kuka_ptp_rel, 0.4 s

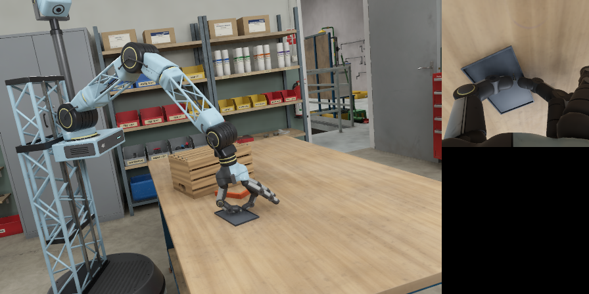R joints 28 62 -6 75 15 39 -49, 784 -415 769, 12 2 -99, 98 13 12, 7, tips 0 -16 158, 30 124 157, 0 14 161, -30 124 157. Torso joints 506. Base. Camera 860 -1593 1250, -10 97 -20, 99 7 -13

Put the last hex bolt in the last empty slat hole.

PTP_REL {A1 -0.01, A2 -0.65, A3 -0.06, A4 0.14, A5 -0.12, A6 0.51, A7 0.10}
GRIP(7.7)
